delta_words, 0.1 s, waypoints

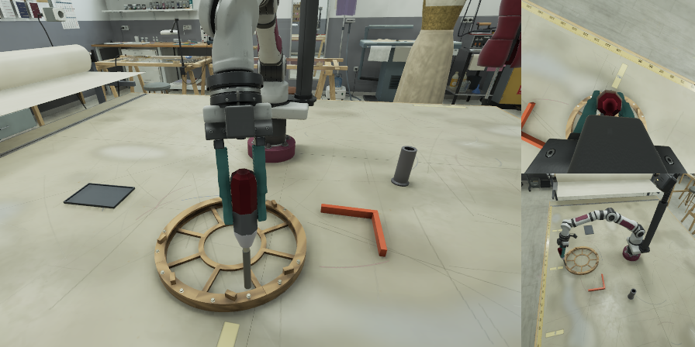R -23 221 285, 6 93 -36, -99 0 -17, 32. Camera 418, 0 49 87, 100 1 0

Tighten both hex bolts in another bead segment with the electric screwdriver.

R down 12 tipaway 0 close 31
